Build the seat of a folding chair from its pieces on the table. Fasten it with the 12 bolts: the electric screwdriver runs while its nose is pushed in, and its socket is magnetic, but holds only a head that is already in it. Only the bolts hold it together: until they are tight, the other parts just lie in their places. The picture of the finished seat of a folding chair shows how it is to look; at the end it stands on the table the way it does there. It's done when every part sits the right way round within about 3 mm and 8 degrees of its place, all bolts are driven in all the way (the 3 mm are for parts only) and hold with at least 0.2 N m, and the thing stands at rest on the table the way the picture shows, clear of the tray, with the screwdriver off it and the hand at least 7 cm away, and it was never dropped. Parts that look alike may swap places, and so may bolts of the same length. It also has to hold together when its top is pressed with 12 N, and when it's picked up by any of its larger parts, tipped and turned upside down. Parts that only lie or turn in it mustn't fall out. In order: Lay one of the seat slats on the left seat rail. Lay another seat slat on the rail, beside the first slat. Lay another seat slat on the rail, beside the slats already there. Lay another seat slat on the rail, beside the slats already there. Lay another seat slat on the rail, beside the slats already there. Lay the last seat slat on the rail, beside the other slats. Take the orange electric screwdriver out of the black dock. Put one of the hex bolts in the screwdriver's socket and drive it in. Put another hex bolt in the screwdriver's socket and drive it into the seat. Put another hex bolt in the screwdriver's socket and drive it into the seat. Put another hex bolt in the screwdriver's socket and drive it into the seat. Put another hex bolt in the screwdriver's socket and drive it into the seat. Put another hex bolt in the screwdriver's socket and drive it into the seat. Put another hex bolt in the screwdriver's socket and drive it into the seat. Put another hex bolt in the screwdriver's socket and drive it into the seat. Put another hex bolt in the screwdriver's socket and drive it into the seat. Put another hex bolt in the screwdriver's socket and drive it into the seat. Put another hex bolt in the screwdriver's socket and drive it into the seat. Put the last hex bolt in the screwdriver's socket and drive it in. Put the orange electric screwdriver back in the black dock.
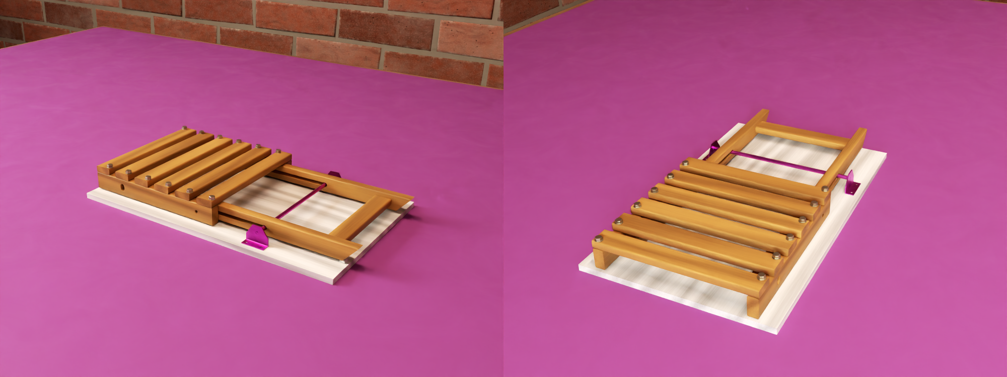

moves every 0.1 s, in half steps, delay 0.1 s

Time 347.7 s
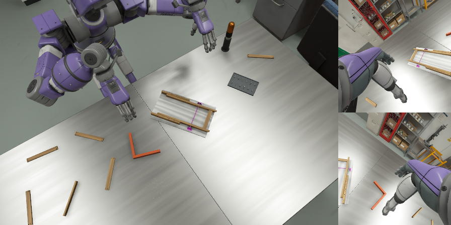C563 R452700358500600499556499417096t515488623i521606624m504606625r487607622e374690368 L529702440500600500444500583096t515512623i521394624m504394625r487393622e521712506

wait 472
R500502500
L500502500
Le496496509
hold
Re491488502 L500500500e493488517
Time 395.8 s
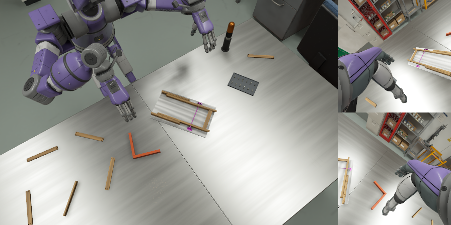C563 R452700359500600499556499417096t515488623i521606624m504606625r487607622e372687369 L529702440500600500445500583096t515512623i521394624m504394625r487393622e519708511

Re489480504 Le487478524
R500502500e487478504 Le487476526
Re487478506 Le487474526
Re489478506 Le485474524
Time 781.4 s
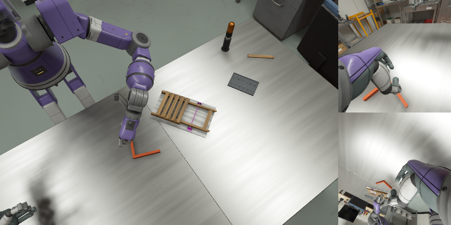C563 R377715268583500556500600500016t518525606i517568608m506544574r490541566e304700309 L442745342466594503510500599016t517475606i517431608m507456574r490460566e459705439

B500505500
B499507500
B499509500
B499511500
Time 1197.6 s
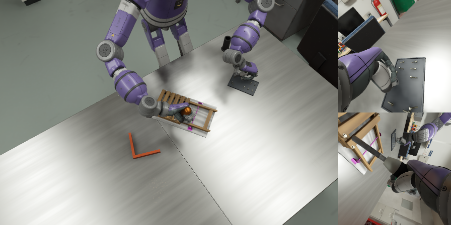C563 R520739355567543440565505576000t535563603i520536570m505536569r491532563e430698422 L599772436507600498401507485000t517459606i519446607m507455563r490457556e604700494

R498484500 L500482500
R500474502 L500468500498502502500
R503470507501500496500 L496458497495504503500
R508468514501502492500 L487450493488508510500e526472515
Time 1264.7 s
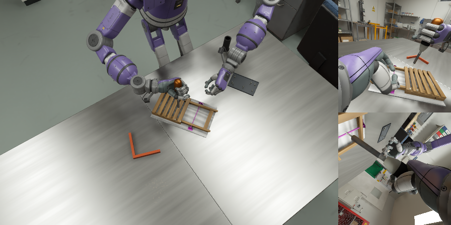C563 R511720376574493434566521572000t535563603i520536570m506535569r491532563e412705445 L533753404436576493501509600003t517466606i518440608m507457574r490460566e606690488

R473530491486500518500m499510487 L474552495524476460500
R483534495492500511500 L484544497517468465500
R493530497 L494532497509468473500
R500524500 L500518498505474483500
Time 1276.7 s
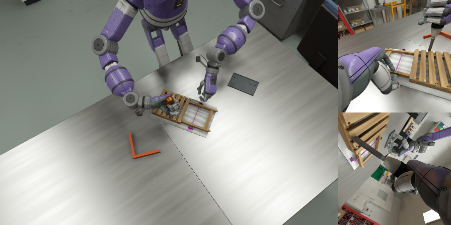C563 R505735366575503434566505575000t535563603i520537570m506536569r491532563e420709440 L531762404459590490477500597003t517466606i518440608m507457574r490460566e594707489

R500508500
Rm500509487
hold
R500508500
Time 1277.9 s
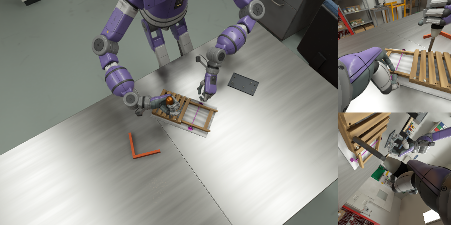C563 R505735366575503434566505575000t535563603i520536570m505535569r491532563e420709440 L531762404459590490477500597003t517466606i518440608m507457574r490460566e594707489

R500508500
hold
hold
R500508500m500510487
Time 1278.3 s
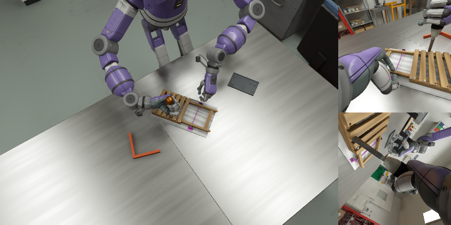C563 R505735366575503434566505575000t535563603i520536570m505535569r491532563e420709440 L531762404459590490477500597003t517466606i518440608m507457574r490460566e594707489

hold
hold
Rr499511489
hold
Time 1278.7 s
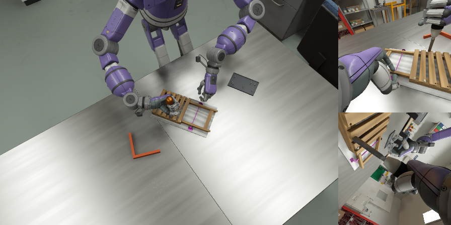C563 R505735366575503434566505575000t535563603i520536570m505536569r491532563e420709440 L531762404459590490477500597003t517466606i518440608m507457574r490460566e594707489

hold
Re502504500
Rm501510487
hold
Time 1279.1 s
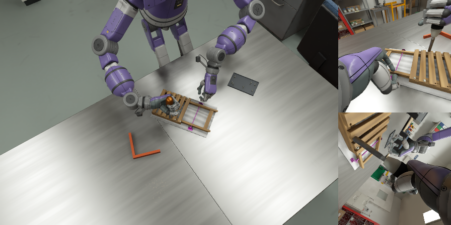C563 R505735366575503434566505575000t535563603i520536570m505535569r491532563e419708440 L531762404459590490477500597003t517466606i518440608m507457574r490460566e594707489

hold
hold
Ri502509487r499512490
hold
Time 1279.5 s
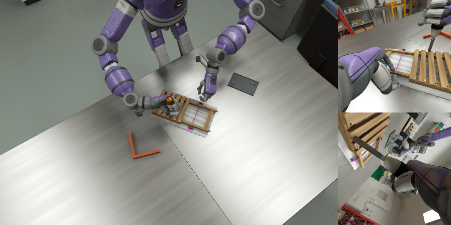C563 R505735366575503434566505575000t535563603i520536570m506536569r491532563e419708440 L531762404459590490477500597003t517466606i518440608m507457574r490460566e594707489

hold
hold
Rm500509487
hold
hold
Ri501509487m499510488
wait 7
Rr499512491
Rm500509487
hold
hold
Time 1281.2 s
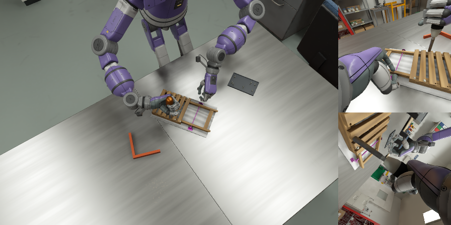C563 R505735366575503434566505575000t535563603i520537570m506535569r491532563e419708440 L531762404459590490477500597003t517466606i518440608m507457574r490460566e594707489

hold
hold
Ri501509486
Rm501509487r499512490
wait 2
Rt499503498
hold
Rt498504498
hold
R502508500498500500500m500510487 L506500501500498500500
R502508498500500500500t499502499 L516496503500496498500
R505508495502500502500t500502499 L533494508503494494500
R510508492505500507500i502509486 L553490512503490493500e528484515
R514508488508500512500 L574488520504484489500
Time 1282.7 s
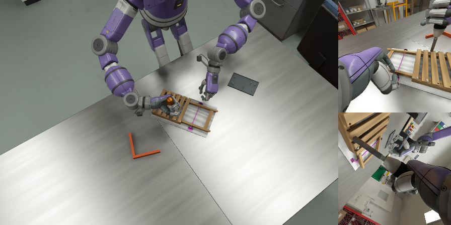C563 R506736365575506434566505575000t535563603i520537570m506536569r491532563e419707438 L536761405461592490474499597003t517466606i518440608m507457574r490460566e598705491

R519510485512500514500 L587486525505480487500
R522514482515500517500 L598486529505480485500e542476535
R522516480517500519500 L605488528507478483500
R520516479517500519500 L609492527507478483500
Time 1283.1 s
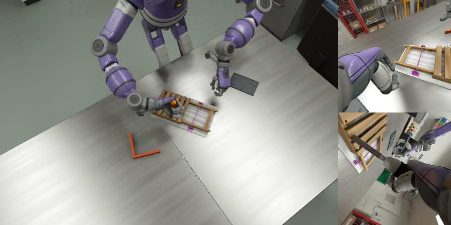C563 R510738362573521435566505575000t536563603i520537570m506536569r491532563e422703432 L555758410472595488461500592003t517466606i518440608m507457574r490460566e606701498

R518514481515500519500m499510487 L609498527507478483500e532478535
R515510485513500517500 L609504527507478483500
R512504488510500512500 L611512529505476483500
R510496492508500510500 L611518529505476483500e520488532
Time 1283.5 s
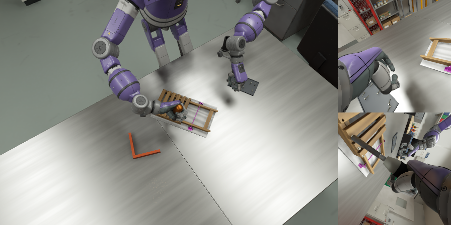C563 R513742359569537438565505576000t536563603i520537570m505536569r491532563e425700426 L578758415485598489447501585003t517466606i518440608m507457574r490460566e612698506

R507490495507500507500 L609522529507478483500
R504486499i501509486 L597522523505480485500
R502486500 L580528519505484487500
R500488500502500502500 L558534515504488491500
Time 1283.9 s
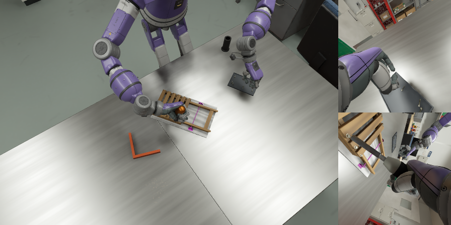C563 R514740358568541439565505576000t536563603i520537570m505535569r491532563e426698425 L599763421498600491435505576003t517466606i518440608m507457574r490460566e615697511

R500492500 L535540511503492494500
R500496502 L517542507e491512496
L504536501500498498500
R498498500m500510488 L502524500
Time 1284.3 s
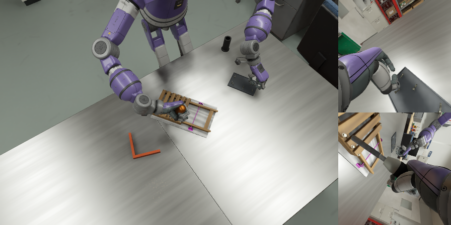C563 R514739358568542439565505576000t536563603i520537570m505535569r491532563e425697425 L606770423501600493431506572003t517466606i518440608m507457574r490460566e613699511

hold
L502502500
hold
hold
hold
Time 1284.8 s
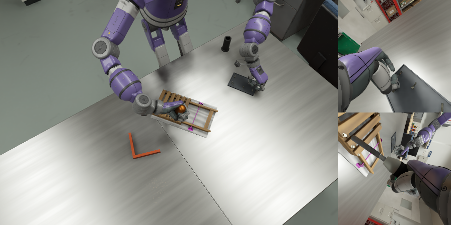C563 R514739358568542439565505576000t536563603i520537570m506535569r491532563e425697425 L606773422502600493431506572003t517466606i518440608m507457574r490460566e613700511

hold
hold
hold
hold
hold
Rm501509487
hold
hold
Rr498512490
hold
Rm500509487
hold
hold
hold
hold
Rm499510487r499512490
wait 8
Rm500510488
hold
hold
hold
hold
hold
hold
Rr500512490
hold
hold
Rr499512490
Rm500509487
L498504500496496497500
L494506497495492495500
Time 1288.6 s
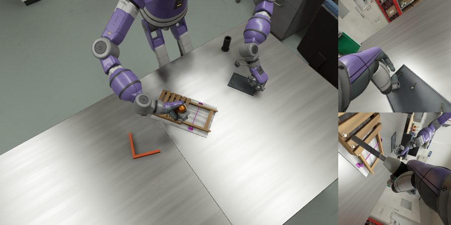C563 R514739358568542439565505576000t536563603i520537570m505535569r491532563e425697425 L607773422502600493431507572003t517466606i518440608m507457574r490460566e612700511

L493508497493492495500
L493508495495492495500
L494512497495492495500
Rr498512490 L496512497
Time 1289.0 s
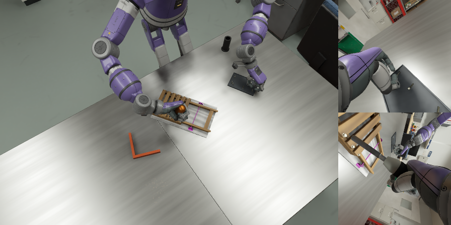C563 R514739358568542439565505576000t536563603i520537570m505535569r491532563e425697425 L605775421507599489427513567003t517466606i518440608m507457574r490460566e610703509

L498512500498498498500
L498510500
L500512500
L500500500
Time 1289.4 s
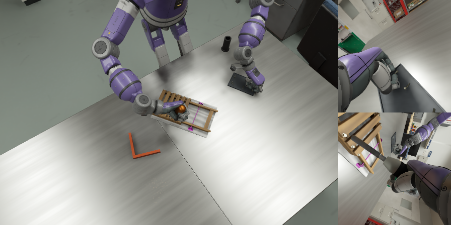C563 R514738358568542439565505576000t536563603i520536570m505535569r491532563e425697425 L605777421508599488426514566002t517466606i518440607m507457574r490460566e609705509

hold
hold
hold
hold
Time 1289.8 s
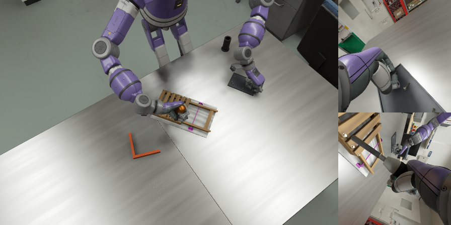C563 R514739358568542439565505576000t536563603i520536570m505535569r491532563e425697425 L605776421508599488426514566003t517466606i518440608m507457574r490460566e609705509

Li500499501
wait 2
L500504502
L500506502
Rm500510488r499512491 L498506502502508500500t500498499i500502499m500500499
L495506503502518502500t501495498i501505498m500500497r500500497
L495506503502522502500t501494498i501506498
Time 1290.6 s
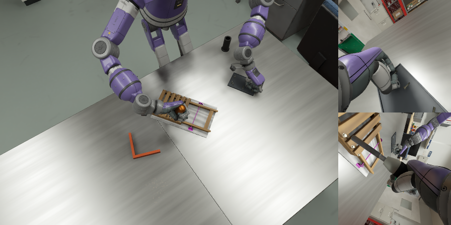C563 R514739358568542439565505576000t536563603i520537570m505536569r491532563e425697425 L604777421507599488430513570000t518464605i519442607m507457573r490460565e609704510

L495504503502524500500m500500497r500500497
L497502504502524500500t499504502i499497502m500500502r500500503
L497502506500524500500t499506503
L497504507500522502500t499507503i499496502
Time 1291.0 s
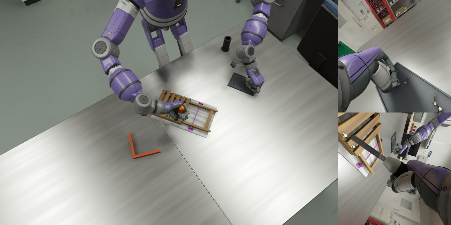C563 R514739358568542439565505576000t536563603i520537570m506536569r491532564e425697425 L604777422505599488443513581000t518462605i519442607m507457573r490460565e612702513

L497506507502522502500t499506503
Rr499512490
L499506504500506500500t500502503i500501500
Lt500502501i500502499
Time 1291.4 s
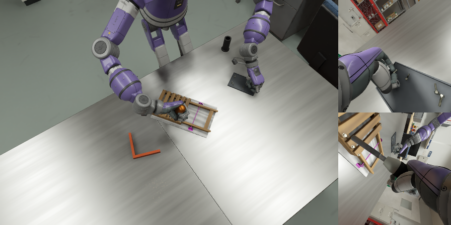C563 R514739358568542439565505576000t536563603i520537570m506536569r491532563e425697425 L603777422503599488451512586000t517464605i518441608m507457574r490460566e613700514

Lt501499500i501504498m500500498r500500498
Lt500497499i501506497m500500497r500500497
L500500500m500500497r500500497
Lt500497500i500504499m500500497r500500497
